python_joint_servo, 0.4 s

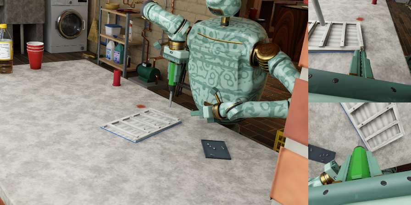R joints 132 3 -104 82 -92 100 -125, 497 41 989, 0 0 -100, -20 -98 0, 31. L joints 60 65 -70 121 -65 42 -91, 410 105 835, -1 -92 -40, -99 6 -13, 2. Torso joints 204. Base. Camera 1642 1023 1415, -69 -64 -34, -70 70 9
right.servo_j([2.305, 0.047, -1.812, 1.429, -1.601, 1.740, -2.184])
right.gripper.move(0.031)
left.servo_j([1.041, 1.131, -1.230, 2.120, -1.141, 0.735, -1.592])
left.gripper.move(0.002)
torso.move(0.204)
base.move(0.000, 0.000, 0.000)

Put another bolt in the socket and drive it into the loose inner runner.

right.servo_j([2.352, 0.043, -1.711, 1.643, -1.569, 1.725, -2.097])
right.gripper.move(0.021)
left.servo_j([0.806, 1.025, -1.100, 2.060, -0.845, 0.694, -1.817])
left.gripper.move(0.000)
